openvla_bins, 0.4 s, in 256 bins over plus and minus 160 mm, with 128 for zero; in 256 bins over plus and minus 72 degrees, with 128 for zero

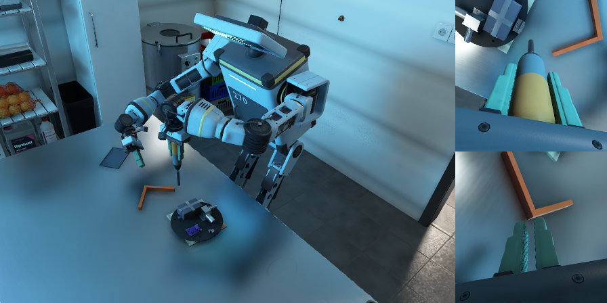R -381 55 1614, 43 88 -22, -16 -16 -97, 10. L -195 12 1397, -2 82 57, -81 -35 48, 34. Base. Camera 1113, 5 -80 -60

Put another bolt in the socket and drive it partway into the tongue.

69 117 156 125 64 153 23 143 156 120 126 171 157 0 128 128 128
